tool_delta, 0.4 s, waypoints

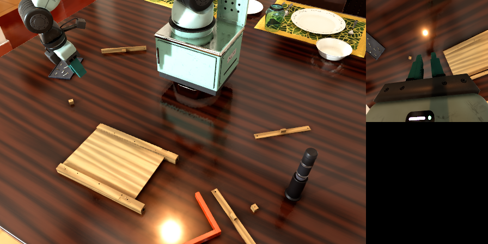R -334 608 834, 22 95 23, 71 0 -70, 23. Camera 813, 0 71 70, 100 0 0

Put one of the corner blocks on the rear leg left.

R444408603482544532500
